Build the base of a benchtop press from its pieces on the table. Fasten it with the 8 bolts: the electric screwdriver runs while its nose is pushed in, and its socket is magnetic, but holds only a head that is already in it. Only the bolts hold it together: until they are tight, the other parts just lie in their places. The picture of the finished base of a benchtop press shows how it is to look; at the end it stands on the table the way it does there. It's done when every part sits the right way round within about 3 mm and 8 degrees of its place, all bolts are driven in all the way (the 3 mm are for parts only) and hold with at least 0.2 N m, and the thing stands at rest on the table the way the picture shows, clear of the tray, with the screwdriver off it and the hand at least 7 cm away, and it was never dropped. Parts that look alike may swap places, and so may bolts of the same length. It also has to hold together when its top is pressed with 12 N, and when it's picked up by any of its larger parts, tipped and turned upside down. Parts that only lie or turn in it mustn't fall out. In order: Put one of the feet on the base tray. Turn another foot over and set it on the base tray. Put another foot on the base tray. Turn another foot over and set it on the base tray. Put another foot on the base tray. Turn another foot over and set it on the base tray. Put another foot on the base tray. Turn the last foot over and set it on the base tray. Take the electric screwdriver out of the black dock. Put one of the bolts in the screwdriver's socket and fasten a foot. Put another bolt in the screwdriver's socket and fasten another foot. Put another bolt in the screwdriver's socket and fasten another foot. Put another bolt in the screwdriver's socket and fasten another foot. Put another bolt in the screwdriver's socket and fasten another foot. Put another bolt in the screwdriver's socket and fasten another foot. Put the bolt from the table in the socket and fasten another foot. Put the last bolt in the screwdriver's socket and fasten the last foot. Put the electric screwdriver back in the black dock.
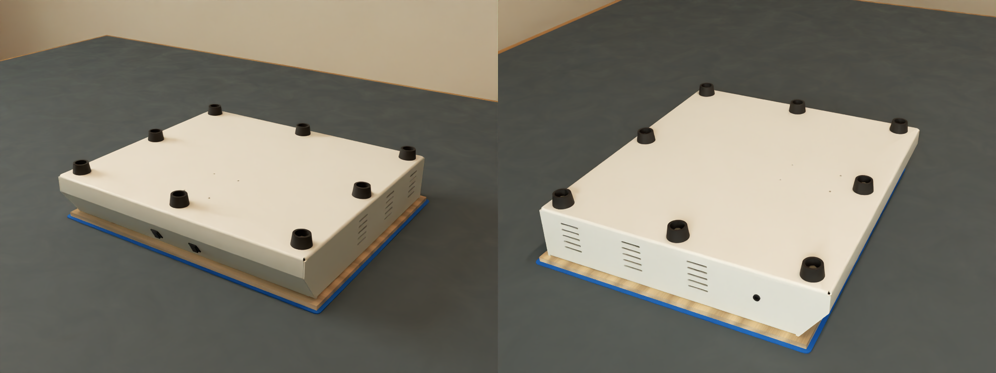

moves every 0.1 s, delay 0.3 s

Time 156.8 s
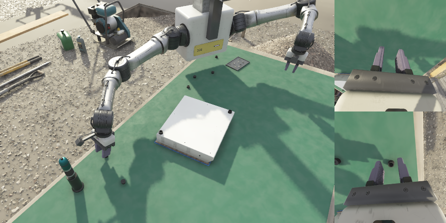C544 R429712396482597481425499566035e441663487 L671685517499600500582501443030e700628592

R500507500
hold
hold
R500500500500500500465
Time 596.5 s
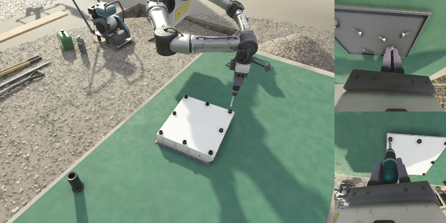C544 R579658454500600500477500403031e500619474 L631718584512598483580501559003e622662673

L500484501500498501500
L500484500502494503500
L498488500504490505500
L496493500505486507500
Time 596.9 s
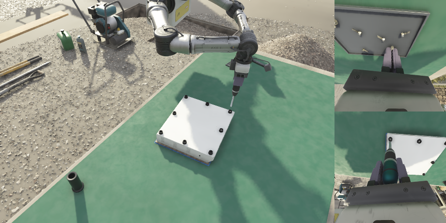C544 R579658454500600500477500403031e500618474 L631717585512598483580500560002e622661673

L496495501505485508500
L496496502505485508500
L496496502506484508500
L496496501506484508500
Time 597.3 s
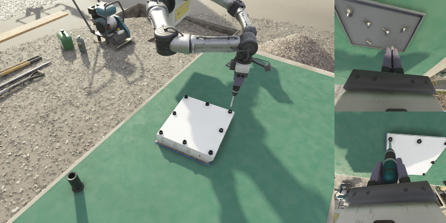C544 R579658454500600500477500403031e500618474 L631711585507599489571503571002e623659671

R500499501 L496496500505485508500
R502498506500498500500 L496496501504485508500
R504498513500495500500 L496497501504484508500
R507497519500493500500 L496496501503484509500
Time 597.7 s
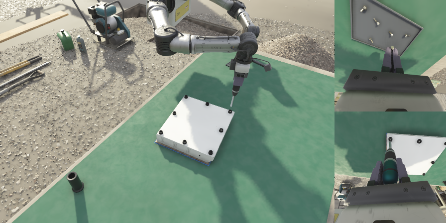C544 R579658454500600500477500403031e500618474 L629709586496600498551504586002e623660668

R508497524500491500500 L496495500503485509500e500500499
R511496529500489500500 L496495500502485509500
R513495533501488500500 L497496500501484509500
R513495536501487500500e510496502 L496496500500484510500
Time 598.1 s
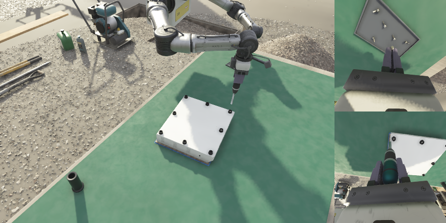C544 R580657459500600499483499401031e501618474 L627708586483599501529505596002e622661666

R512496536500487500500 L496495499499485510500e498505506
R512496536500487500500e512497502 L496496499498485509500
R512496537500487500500 L496497500498484509500
R513493536500487500500 L497494499498484510500
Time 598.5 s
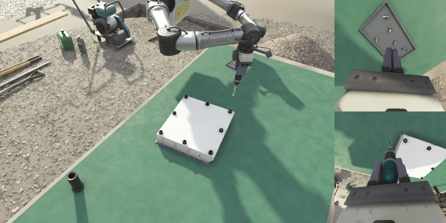C544 R585656473500600500501500400031e504618475 L625705586469595496504505600002e621662667

R512498536500487500500 L496496498498485510500
R512496536500487500500 L496495498498485509500
R512496536500486500500 L496495499498484509500
R512496537501486500500e520496506 L497495499497484510500
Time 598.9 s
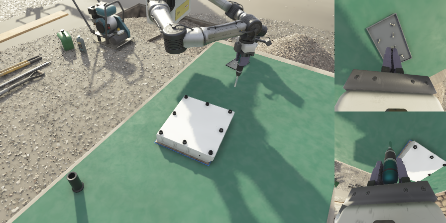C544 R590654490500600500521500402031e510617476 L623704585458589485480507598002e620665670

R513496537501487500500 L498495498497485509500e496511512
R513495537500487500500e524497509 L497495498497485509500
R513495537500487500500 L497494498496484509500e494511514
R512494537500487500500e524495511 L498494498494484508500
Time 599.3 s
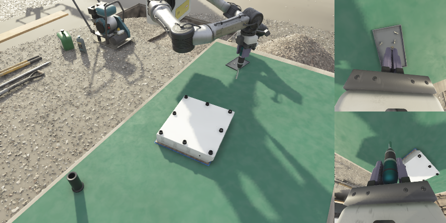C544 R595653506500600500541500409031e518617479 L622701585451582470456506590002e617668675

R511497537500486500500 L498496498494485507500
R512495537500486499500 L498494498494485507500
R513496536500487500500 L498496498493484507500
R512495536500487500500 L499495498492484506500
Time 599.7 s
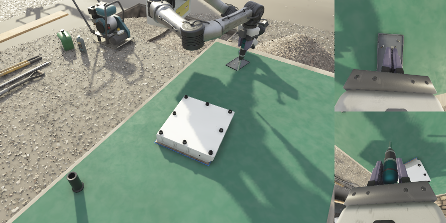C544 R600652522500600500558500419031e529616484 L621699584450573453436504576002e615673681

R512496536500487500500e525495517 L499494498492484506500
R512496536500487500500 L499494498492484505500
R513495536501487500500 L499495498492485505500
R513496537501486500500 L499495499492485505500
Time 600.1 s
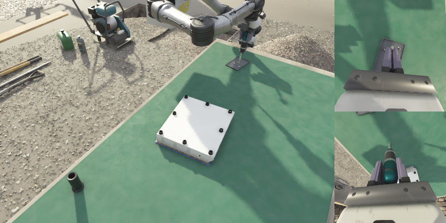C544 R605650539500600500574500432031e540615490 L620697583456562435419504558002e610677688

R513495537500486500500 L499495499492485505500
R512495537500487500500 L500495499493487504500
R512495535500487500500e522494524 L500496499494490503500
R512496533500488499500 L500497499496492502500e494508506
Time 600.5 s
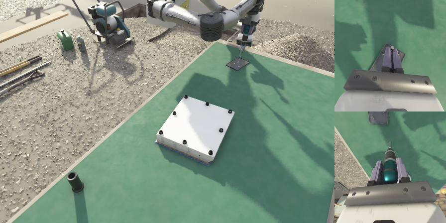C544 R610648555500600501586500449031e551614499 L619694582469550419407503537002e604681694

R511496530500489499500e517495523 L501499499498495502500
R508497525500491500500 L500500500499498501500
R506494520500493500500
R505498514500495500500
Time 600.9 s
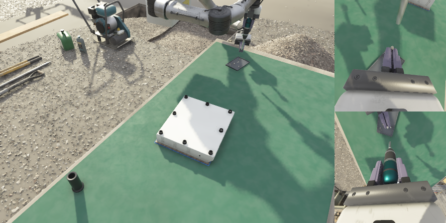C544 R615646571500600500594500467031e561612511 L619692582481541411402501521002e598684698

R503499509500496500500
R501500504
R501499501
hold
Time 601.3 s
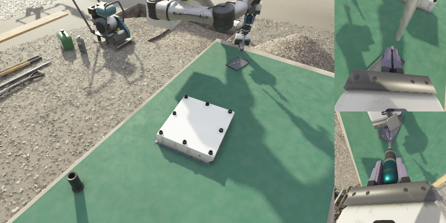C544 R618645580500600500598500478031e566611518 L620692582482540410402500519002e599686698

R500499500
hold
hold
hold
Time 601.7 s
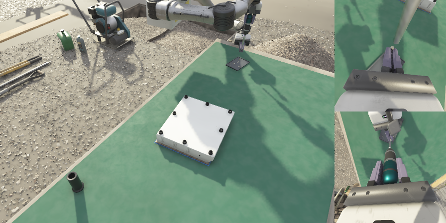C544 R619645581500600500598500480031e567611519 L619692582482540410402500520002e599686698

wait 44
R501503500
R502507500
R502507500
R501504500
R501503500 L500499500
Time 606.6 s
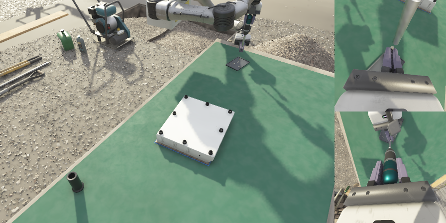C544 R619647581500600500598500480031e567612519 L619692582482540410402500520002e599686698

R500503500
R500503500
R500502500
R500501500
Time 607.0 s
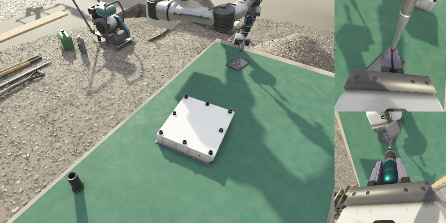C544 R619649581500600500598500480031e567613519 L619692582482540410402500520002e599686698

R500501500
R500502500
hold
R500501500500505500500
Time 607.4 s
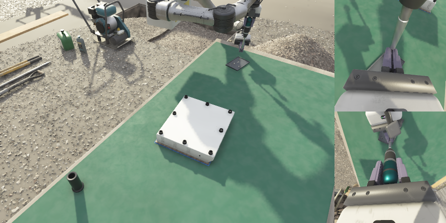C544 R619650581500600500598500480031e567614519 L619692582482540410402500520002e599686699

R500501500500510500500
R501500500500514500500
R501500500500517500500
R500500500500519500500
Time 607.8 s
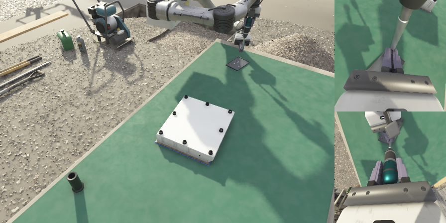C544 R619650581500600500597500475031e567614519 L619692582482541410402500520002e599686699

R500500500501519499500e499497499
R500500500501519500500 Le499498501
R500499500500519500500
R501499501500519499500
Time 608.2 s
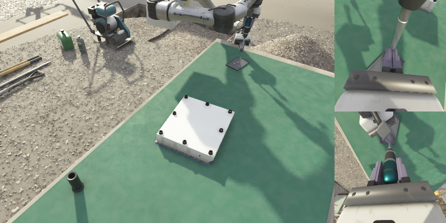C544 R619651581500600500587500450031e567614519 L619692582482541410402500520001e599686699

R501502501501519500500
R500500501501519500500
R500499500501519500500
R501498500501519500500
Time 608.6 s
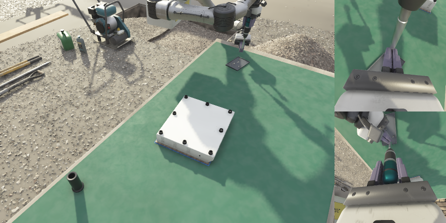C544 R619651581500600499569499427031e567612519 L619692582482541410402500520002e599685699

R501499500501519500500
R500499500500519500500
R500499501500519500500
R500499500501519500500
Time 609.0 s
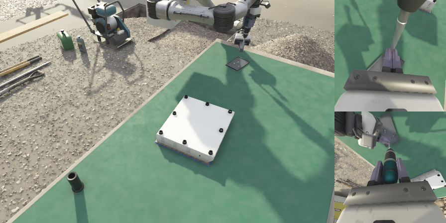C544 R620651581500600499544500410031e567612519 L619692582482540410402500520000e599685699

R500499500501519500500
R500499500501519500500
R501499501501516500500
R501499501501505500500
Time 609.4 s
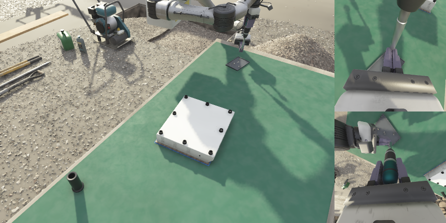C544 R620651581500600499516499401031e567613519 L619692582482540410402500520000e599685699

R500499501501494499500
R500499500501493499500
hold
hold
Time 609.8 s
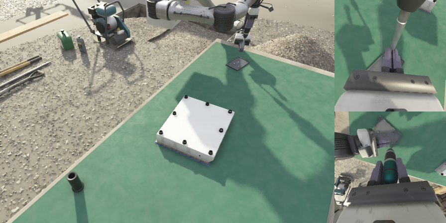C544 R620651581500600499502499400031e567613519 L619692582482540410402500520002e599685699

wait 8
R500500501501502500500
R500501501501505500500
R500501501501503500500
R500501501501496500500
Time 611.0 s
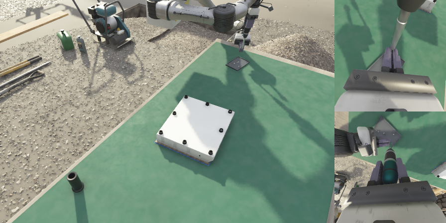C544 R620651581500600499506499400031e567613519 L619692582482540410402500520002e599685699

hold
R500501501501501500500
R500501500501504500500 L500500499500500500514
L500499499499500500512
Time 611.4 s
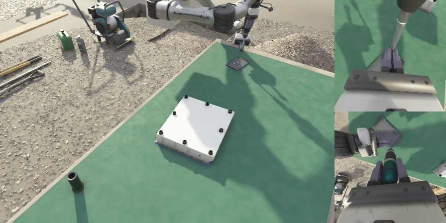C544 R620651581500600499505499400031e567613519 L619692582482541410402500520002e599685699

hold
L501499500
hold
R501499500
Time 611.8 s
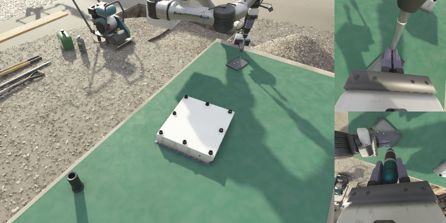C544 R620651581500600499503499400031e567613519 L619692582482540410402500520002e598686699

hold
hold
R500497500
R500493500
R500489500
